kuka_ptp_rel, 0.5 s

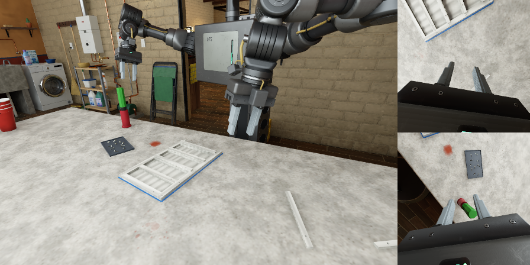R joints 117 50 -96 128 -72 9 79, 480 -236 248, 28 27 -92, 96 0 29, 44. L joints 122 65 -116 116 -75 12 26, 469 408 177, 14 -15 -98, -89 41 -19, 44. Torso joints 649. Base. Camera 867 722 388, -58 -71 -40, -76 65 -3

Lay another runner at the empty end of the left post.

R: PTP_REL {A1 -0.13, A2 -0.01, A3 -0.06, A4 0.05, A5 0.07, A6 -0.18, A7 0.01}
L: PTP_REL {A1 -1.57, A2 2.86, A3 -7.11, A4 -14.04, A5 -2.80, A6 -1.27, A7 -31.79}
SET_torso({t1 1.2})
